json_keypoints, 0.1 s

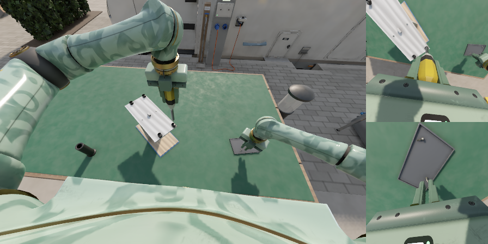R 389 -302 52, 0 0 -100, -60 -80 0, 10. L 410 79 361, 1 -1 -100, 1 -100 1, 33. Base. Head 5 57. Camera 113 7 676, 54 5 -84, 9 -100 0
{"right": {"points": [389.1, -302.3, 172.1, 397.8, -290.3, 52.1, 380.2, -314.0, 52.1]}, "left": {"points": [408.3, 79.5, 481.3, 409.8, 52.4, 361.5, 409.4, 105.1, 361.2]}, "base": [0.0, 0.0, 0.000], "head": [0.094, 0.991]}

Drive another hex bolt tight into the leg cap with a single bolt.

{"right": {"points": [388.5, -301.5, 165.6, 394.3, -293.4, 45.6, 382.3, -309.3, 45.6]}, "left": {"points": [404.7, 80.0, 477.9, 406.1, 69.3, 358.0, 405.9, 89.3, 357.9]}, "base": [0.0, -0.1, 0.000]}
